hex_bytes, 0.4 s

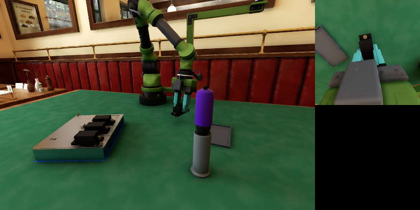R 90 218 614, -13 99 -10, -72 -2 70, 33. Camera 283, -1 31 95, 100 4 0

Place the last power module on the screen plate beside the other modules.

A7F9B874A81371F237FFF
